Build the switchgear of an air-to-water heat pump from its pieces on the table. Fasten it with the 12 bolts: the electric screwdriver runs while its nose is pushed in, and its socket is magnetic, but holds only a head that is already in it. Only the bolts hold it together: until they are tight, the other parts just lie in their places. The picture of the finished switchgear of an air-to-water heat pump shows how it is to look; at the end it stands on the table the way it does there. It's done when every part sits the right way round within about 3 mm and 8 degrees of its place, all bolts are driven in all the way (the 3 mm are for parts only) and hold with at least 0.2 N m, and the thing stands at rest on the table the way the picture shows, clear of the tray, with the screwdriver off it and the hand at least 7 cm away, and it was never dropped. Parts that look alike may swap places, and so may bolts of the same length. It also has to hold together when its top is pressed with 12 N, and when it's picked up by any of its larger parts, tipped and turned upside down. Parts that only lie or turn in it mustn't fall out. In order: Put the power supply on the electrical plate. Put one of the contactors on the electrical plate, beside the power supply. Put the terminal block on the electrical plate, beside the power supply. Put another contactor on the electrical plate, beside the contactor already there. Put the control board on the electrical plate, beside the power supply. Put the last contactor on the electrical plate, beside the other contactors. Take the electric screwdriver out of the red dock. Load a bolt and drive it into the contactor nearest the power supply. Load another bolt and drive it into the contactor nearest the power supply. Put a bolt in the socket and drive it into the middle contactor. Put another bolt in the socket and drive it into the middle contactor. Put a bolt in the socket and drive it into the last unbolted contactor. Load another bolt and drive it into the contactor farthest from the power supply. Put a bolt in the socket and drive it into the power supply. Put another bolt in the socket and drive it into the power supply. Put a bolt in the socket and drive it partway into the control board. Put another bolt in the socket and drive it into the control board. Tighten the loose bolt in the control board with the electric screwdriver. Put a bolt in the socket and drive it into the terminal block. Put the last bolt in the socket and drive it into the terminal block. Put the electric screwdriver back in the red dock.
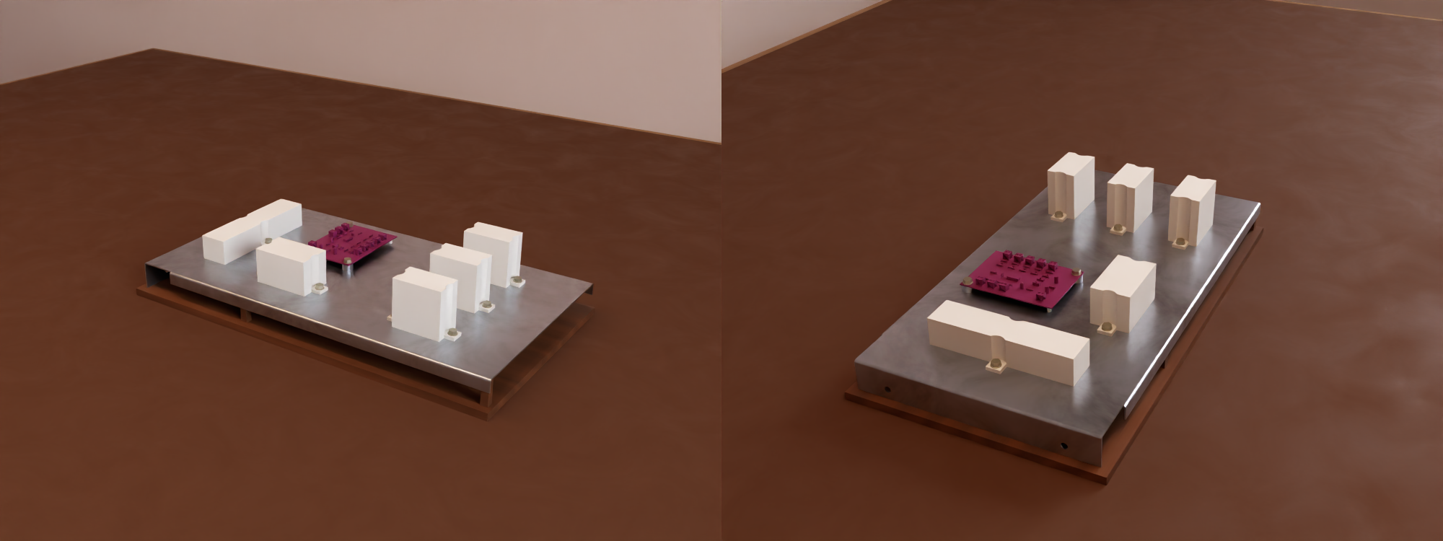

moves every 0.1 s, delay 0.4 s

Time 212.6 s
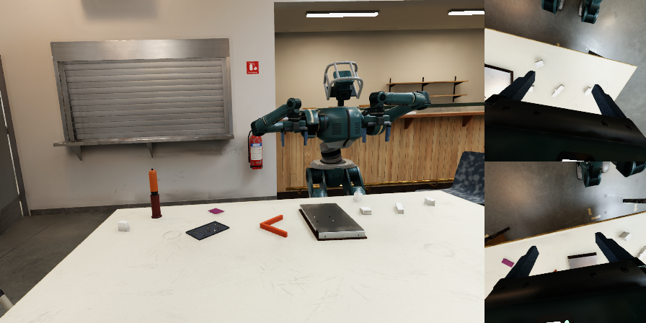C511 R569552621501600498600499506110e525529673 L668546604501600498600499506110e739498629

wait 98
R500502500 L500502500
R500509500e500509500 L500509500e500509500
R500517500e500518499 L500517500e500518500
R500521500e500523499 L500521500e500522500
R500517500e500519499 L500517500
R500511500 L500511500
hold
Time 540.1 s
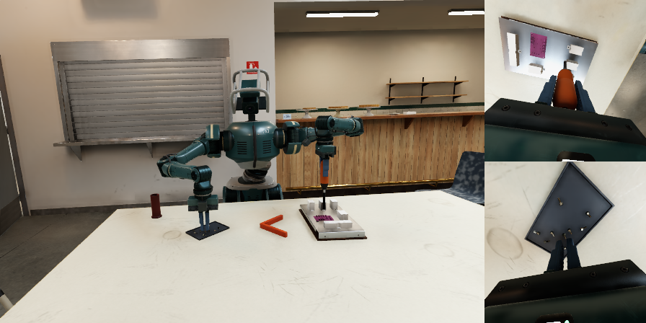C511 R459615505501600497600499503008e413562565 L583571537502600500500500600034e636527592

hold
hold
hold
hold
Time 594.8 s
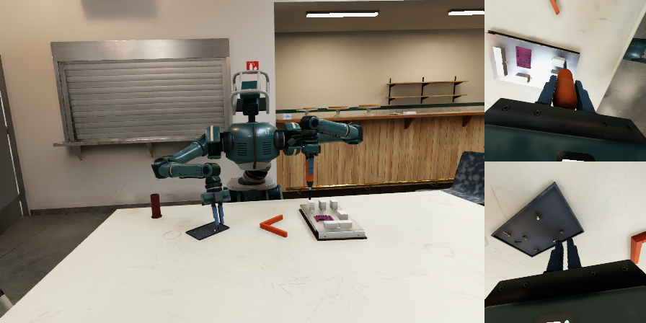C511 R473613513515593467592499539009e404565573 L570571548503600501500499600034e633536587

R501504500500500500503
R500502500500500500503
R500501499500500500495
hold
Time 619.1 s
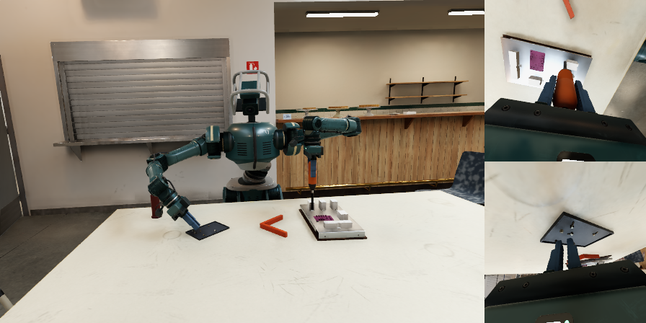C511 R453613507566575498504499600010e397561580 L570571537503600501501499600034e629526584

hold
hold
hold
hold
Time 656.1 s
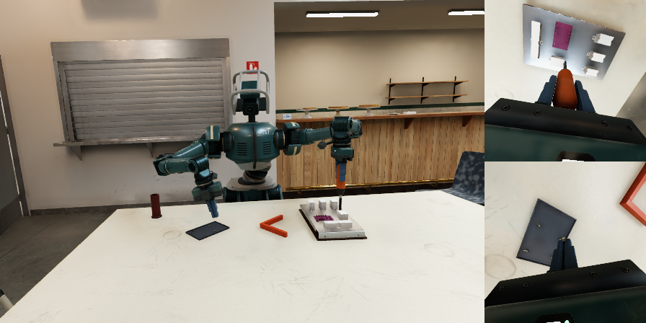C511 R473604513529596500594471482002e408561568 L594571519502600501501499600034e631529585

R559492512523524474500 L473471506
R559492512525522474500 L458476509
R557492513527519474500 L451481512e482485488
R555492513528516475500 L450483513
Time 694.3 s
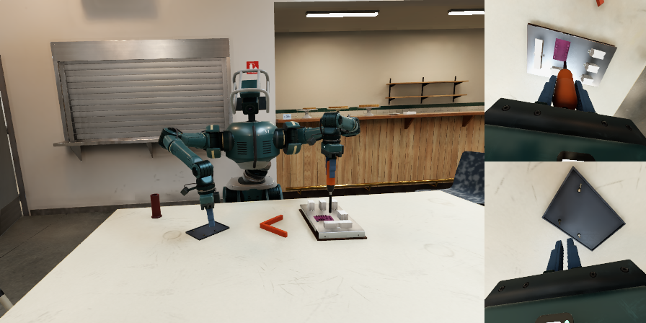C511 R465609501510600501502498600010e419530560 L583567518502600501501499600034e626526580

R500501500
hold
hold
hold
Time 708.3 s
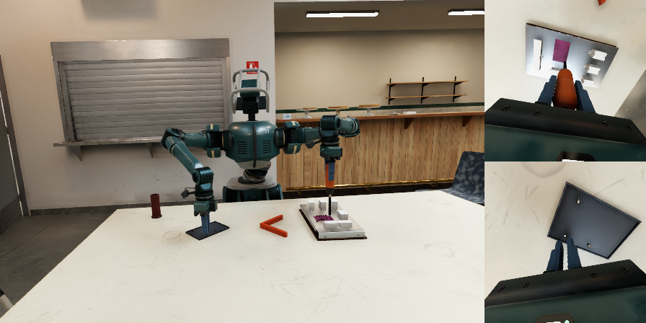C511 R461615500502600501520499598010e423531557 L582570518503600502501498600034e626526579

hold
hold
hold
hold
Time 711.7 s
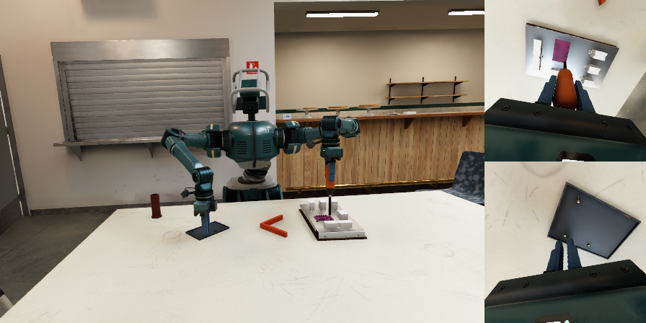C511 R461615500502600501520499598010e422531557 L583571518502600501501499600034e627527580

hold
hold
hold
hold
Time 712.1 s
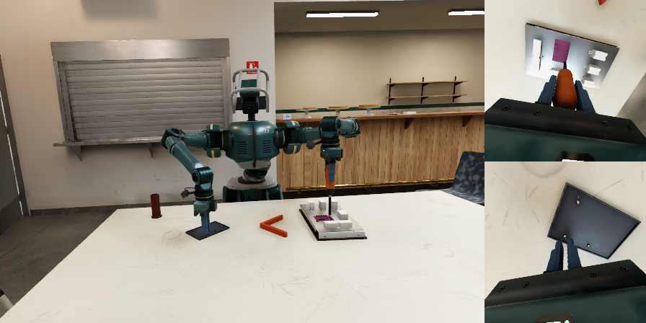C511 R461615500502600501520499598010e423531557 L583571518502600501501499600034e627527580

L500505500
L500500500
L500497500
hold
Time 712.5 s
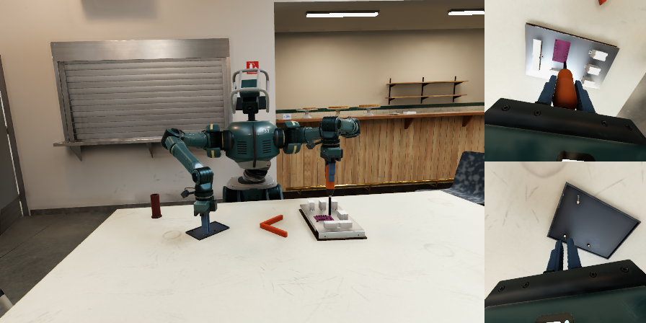C511 R461615500502600501520499598010e423531557 L583571518502600501501499600034e627527580

L500500501
hold
hold
L500500500
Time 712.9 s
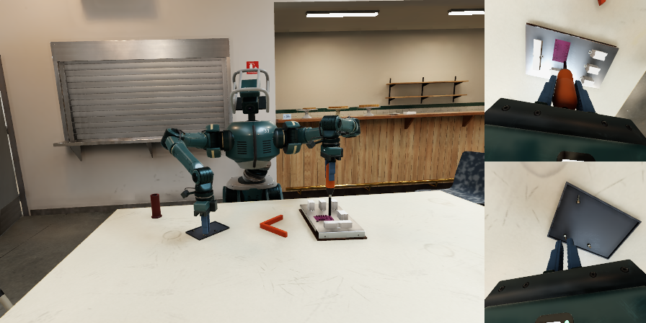C511 R461615500502600501520499598010e423531557 L583570518502600501501499600034e627527580

hold
R498501501500500500505
R494502502500501500500 L500497500
R490503503500502500497 L500494500
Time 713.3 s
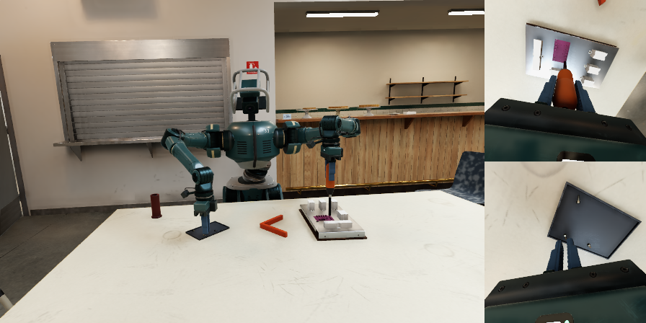C511 R461615500502600501520499598010e423531557 L583570518502600500501500600034e627527580

R490504504500502500500 L500491500
R492505504500502500500 L500489500
R496507502 L500494500
R499508501
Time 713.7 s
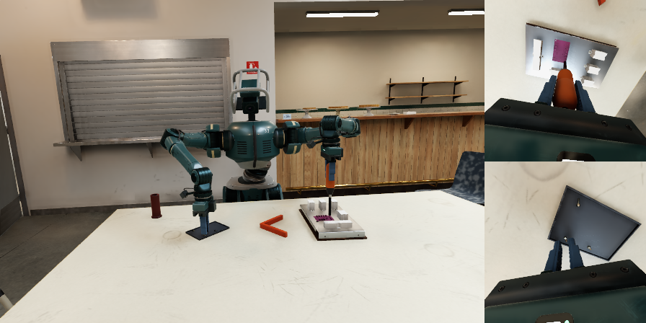C511 R459616500502600501521499598014e422531558 L583570518502600501501499600034e627527580

R500505500
hold
hold
R500500500500500500489
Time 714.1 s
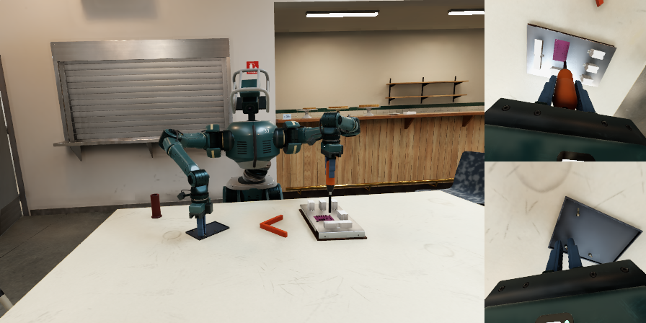C511 R457618501502600501523499597012e419531559 L583567518502600501501499600034e626526580

hold
hold
hold
hold
hold
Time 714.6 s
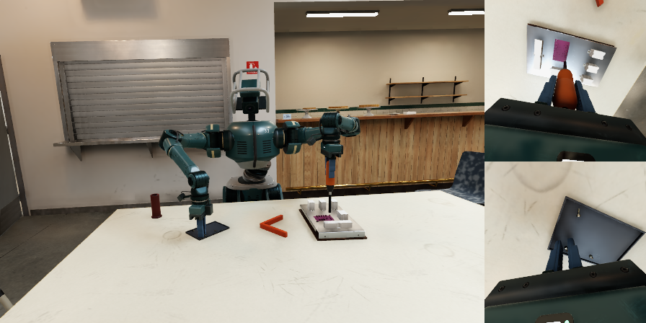C511 R456619501502600501523499597011e420532559 L583567518502600501501499600034e626526580

hold
R500497500
R499493500
R497492504
R495495510
R494499512
R495502509
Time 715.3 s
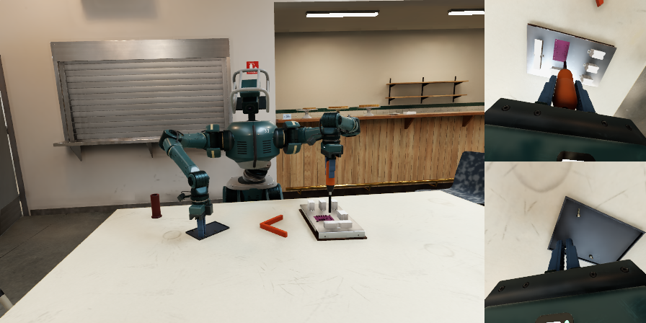C511 R457619501502600501523499597006e420532559 L583568518502600501501499600034e626526580

R497506505
R499508502
R500506500
R500502500500500500514
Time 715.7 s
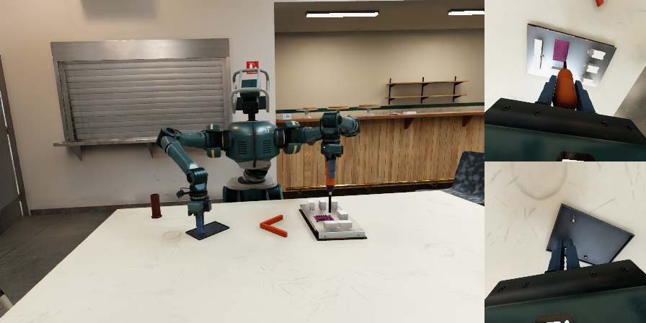C511 R455616504502600500523499597006e416530561 L583567518502600501501499600034e626526580

R500500500500500500505
hold
hold
hold
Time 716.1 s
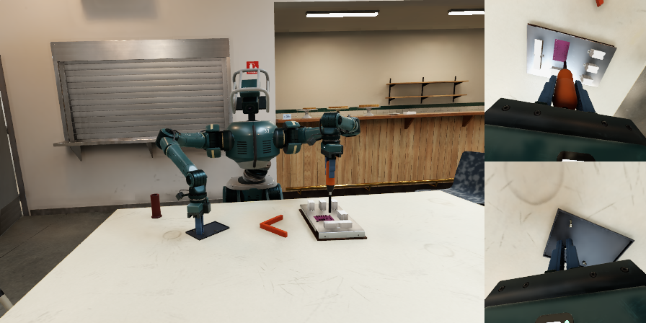C511 R454619506502600501523499597006e416531561 L583568518502600501501499600034e626526580

R500497500
R500492500
R500490500
R500490501
R500494501
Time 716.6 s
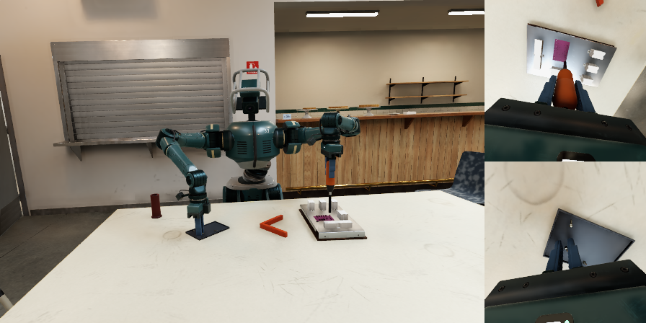C511 R454619506502600501523499597011e416531561 L583568518502600501501499600034e626526580

hold
R500499500
hold
hold
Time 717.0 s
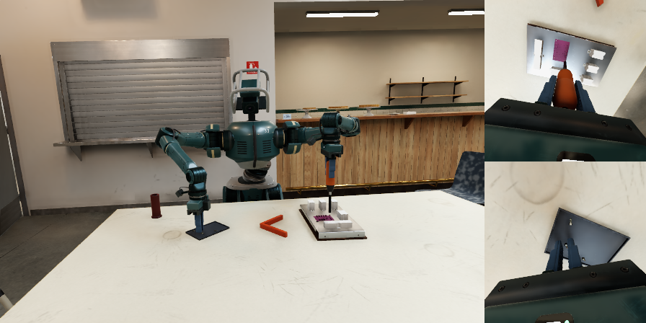C511 R454615506502600501523499597011e415529562 L583568518502600501501499600034e626526580

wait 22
R500500500500500500503
R505500499
R510500498
R512500497500500500495
R511500498
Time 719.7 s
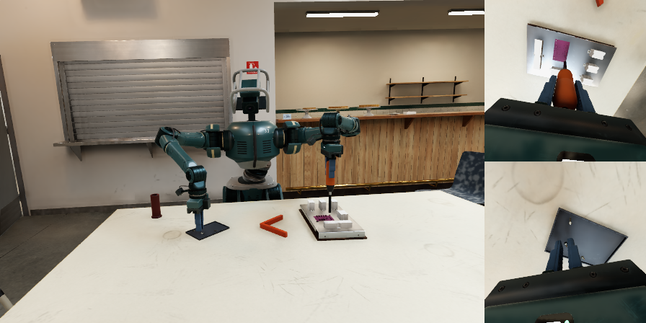C511 R454615506502600501523499597011e415529562 L583568518502600501501499600034e626526580

R507500499
hold
hold
hold
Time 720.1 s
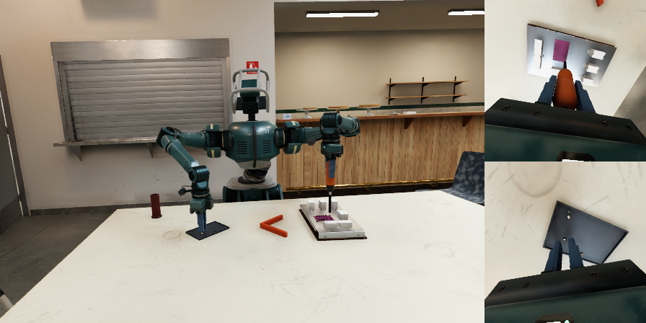C511 R457615505502600501523499597010e417529561 L583568518502600501501499600034e626526580

hold
hold
hold
R500500500
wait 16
R500504500500498499500
R500508500500496499500
R500510500500497500500
R501509500
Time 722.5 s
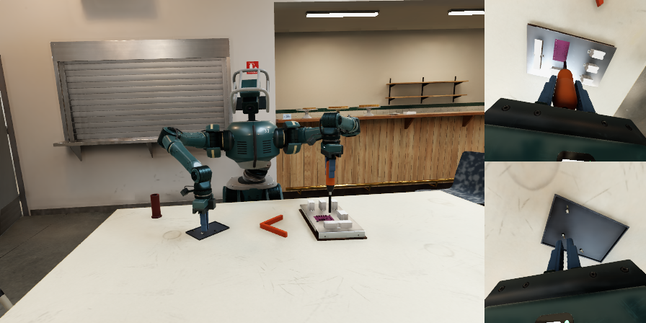C511 R459615505502600501523499597008e418529560 L583568518502600501501499600034e626526580

R500506500
hold
R500500500
R500500500499500500503
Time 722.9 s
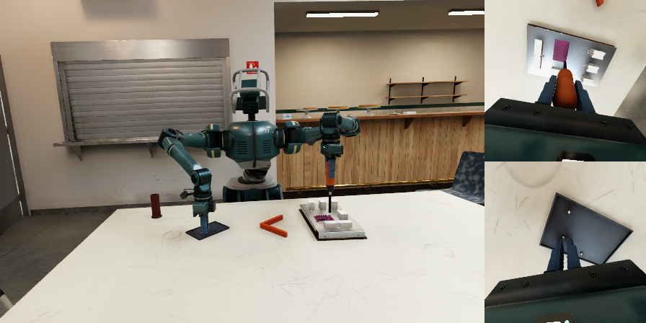C511 R459618505503600501519498598008e418531560 L583568518502600501501499600034e626526580

R500500500500500500503
R500500500500500500496
hold
hold
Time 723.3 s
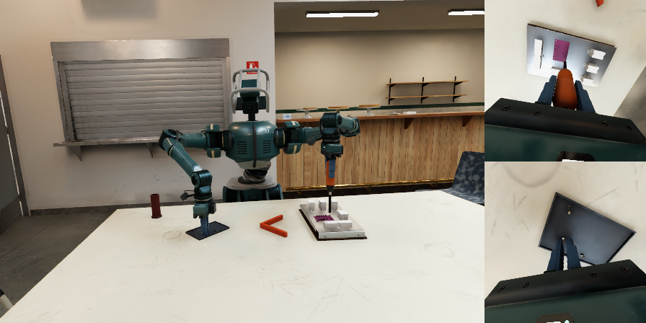C511 R459619505502600501519499598010e419532559 L583568518502600501501499600034e626526580

hold
R499500500
R498500500
R497500501
R497501501
R498502500
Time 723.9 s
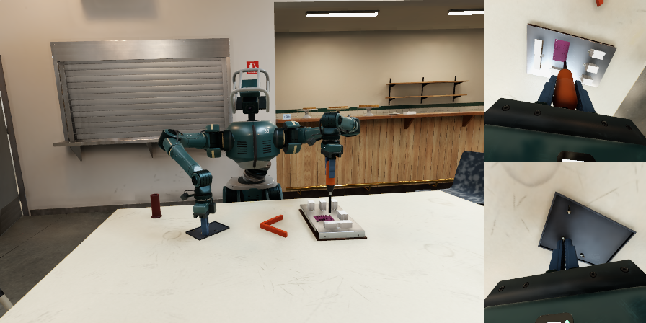C511 R459619505502600501519499598004e419531559 L583568518502600501501499600034e626526580

R499502500
hold
R499502500500500500495
hold
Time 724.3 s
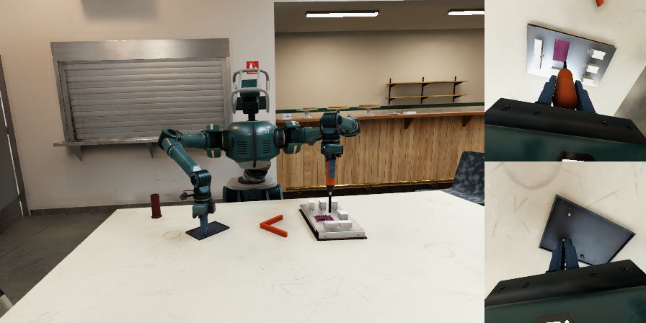C511 R459619505503600501519499598004e418531560 L583568518502600501501499600034e626526580

hold
hold
hold
hold
hold
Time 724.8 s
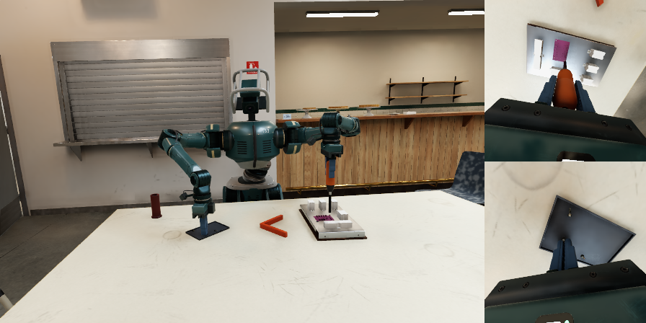C511 R458619505503600501519499598002e418532560 L583567518502600501501499600034e626526580

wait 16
R500501500
R500496501
R500489501
R500479500500499500500
R503474500500496499500
R512474504500486494500
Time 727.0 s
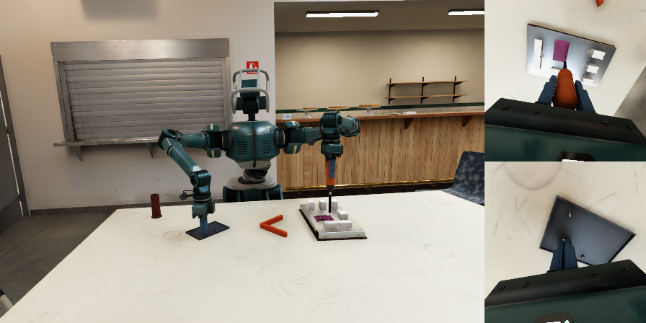C511 R458619505503600501519499598002e418532560 L583568518502600501501499600034e626526580

R523479508499475489500
R532487511497465485500e491502505
R537494512494459483500
R540496512491456481500
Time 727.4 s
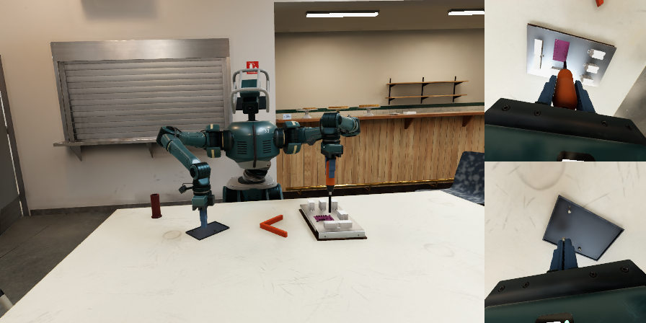C511 R459610505504600501514499599002e417528561 L583567518502600501501499600034e626526580

R540496512488457481500
R541496512485457481500
R539497511482459481500
R539496510479460480500
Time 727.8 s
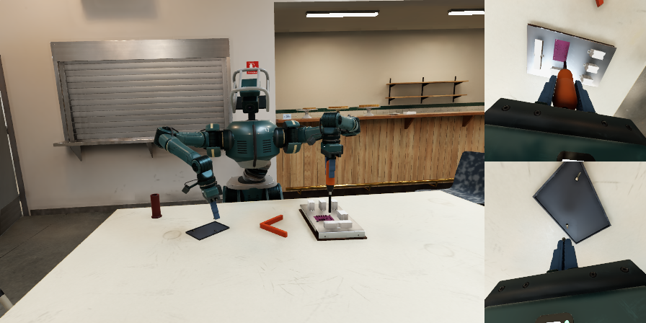C511 R473605510525597503463507593002e413529563 L583567518502600501501499600034e626525580

R539495510477462480500
R540496511474463480500
R539496512471465480500 L500497500
R538495512469468481500 L500490500
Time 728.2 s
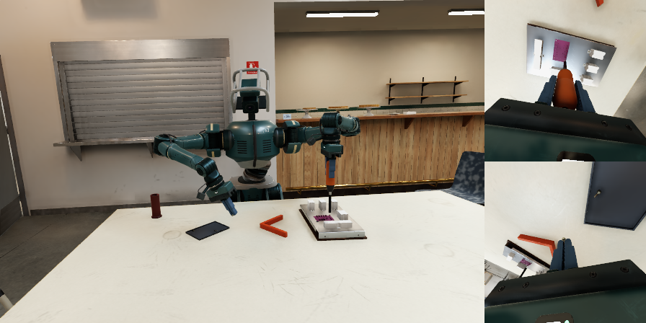C511 R490603515549587505424540550002e410537564 L583568518502600501501499600034e626525580

R537494512467470481500 L497481501
R538493513465471480500 L491473503
R538494512463474480500 L482469505
R538494511461477480500 L471472509
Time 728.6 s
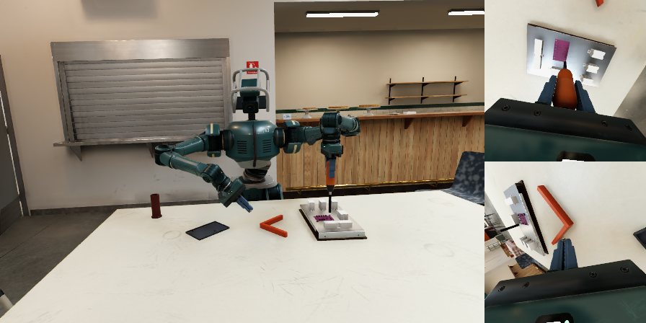C511 R507601520570571505430570487002e410548565 L583567518502600501501499600034e626525580

R537494511460480480500 L462479513
R535493511461483480500 L458483515
R534493511462486481500 L456483515
R531495509468491485500e521533507 L456483514e477484491
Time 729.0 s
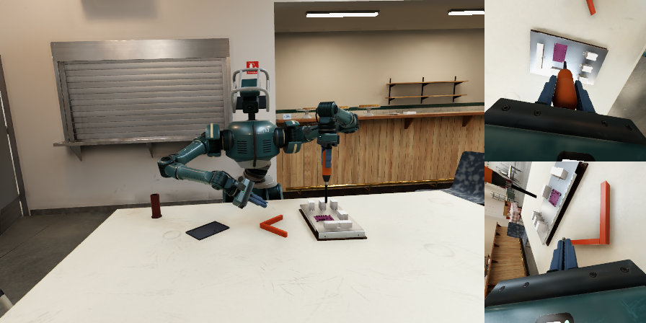C511 R523599525586551505467562429002e413562566 L578556519502600501501499600034e624521579

R528498507476495489500 L459484514500499500500
R524500505485497493500 L467490512
R519501503493498497500 L476498509500500500500
R511501501 L486506505
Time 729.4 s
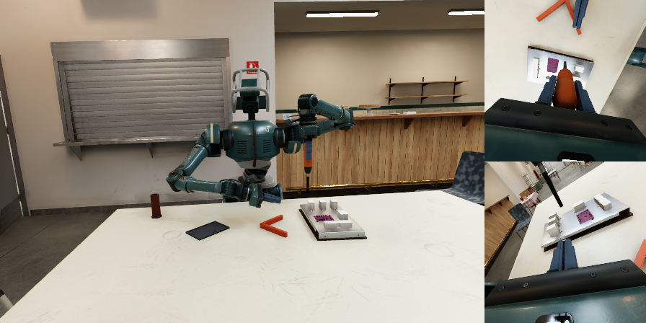C511 R538595529596527504499519402002e422579569 L560549525502600501501499600034e617516574

L493510502
L498508501
hold
hold
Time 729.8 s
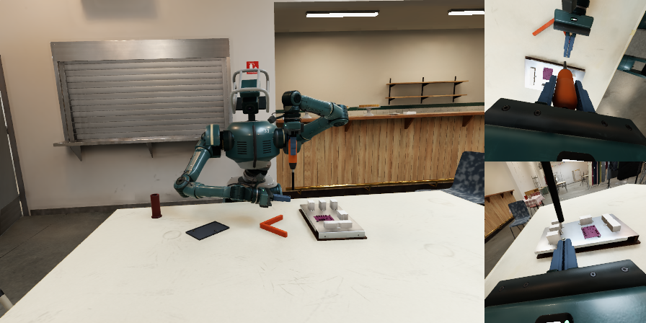C511 R548595531598519504504500400002e430587570 L547546530503600501500499600034e609512571

hold
hold
hold
hold
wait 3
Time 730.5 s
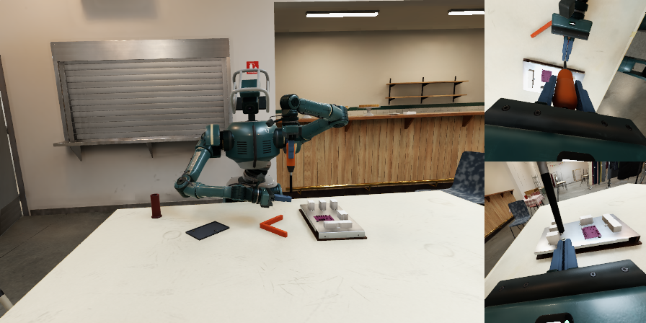C511 R548596531598520504504500400002e431587570 L546549530503600501500499600034e608513570

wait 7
L499503500
L499507500
L499510500
R500499500 L499509500
L499508500
L500508500
L499507501
hold
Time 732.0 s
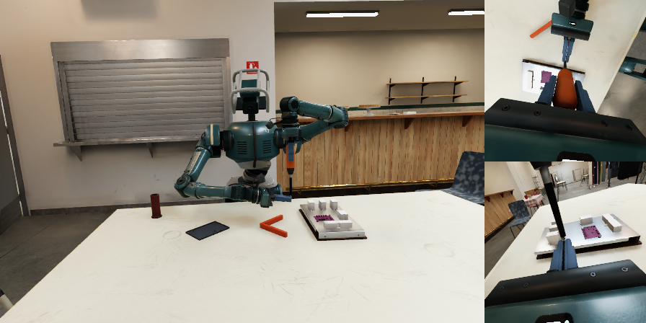C511 R548596531598520504504500400002e431587570 L546552530503600501500499600034e609514570

L499503500
L500503499
L500503500
L499503501
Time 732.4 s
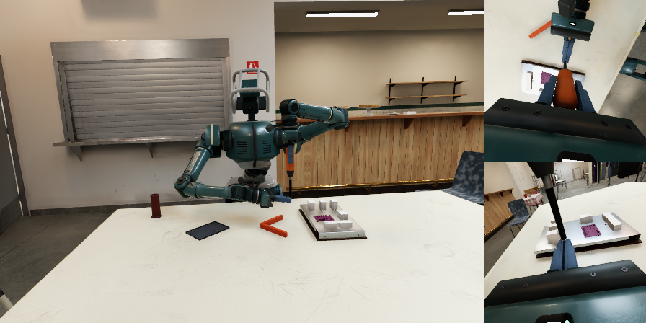C511 R548596531598521504504500400001e430587570 L545554530503600501500499600034e609515569

L499500501
L499496500
R500498501 L499496500
hold
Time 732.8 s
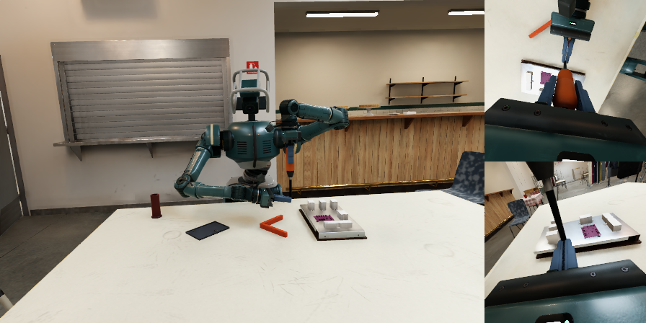C511 R548596531598521504504500400002e430587569 L545554530503600501500499600034e609515569

hold
hold
hold
hold
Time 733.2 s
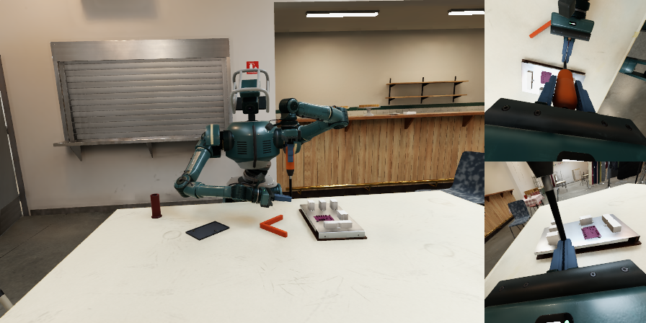C511 R548595531598520504504500400002e430587569 L545553530503600501500499600034e608515569

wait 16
R500500500500500500515
R500500500500500500508
hold
hold
hold
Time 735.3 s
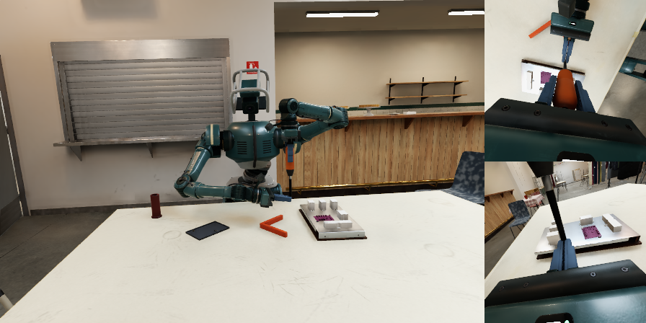C511 R548595531598520504504500400002e430587570 L545553530503600502500498600034e608515569

hold
hold
hold
L500498500
L500492500
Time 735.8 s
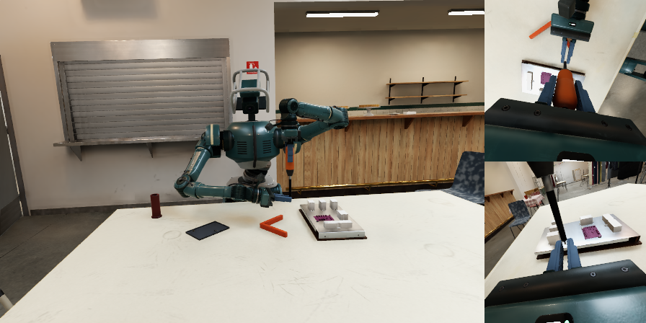C511 R548595531598520504504500400010e430587570 L545553530503600501500499600034e608515569

R499500500 L501486499
R492499499 L507486493
R483499498 L515491484
R474500497501501503500 L524495475
R469502496502501507500 L531497469
R460505493504501514500 L534498465
